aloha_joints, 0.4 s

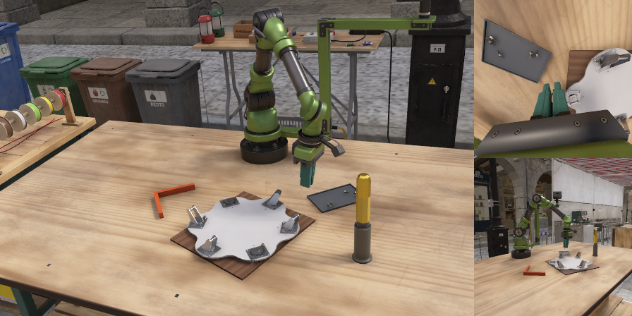R joints -37 24 6 107 -26 64 129, 298 243 89, -2 -12 -99, 99 -17 0, 8. Camera 1436 589 783, -80 -39 -45, -39 92 -10
[-0.647, 0.421, 0.100, 1.865, -0.451, 1.117, 2.256, 0.09]

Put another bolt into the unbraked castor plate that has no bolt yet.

[-0.592, 0.521, -0.020, 1.692, -0.453, 1.331, 2.447, 0.06]
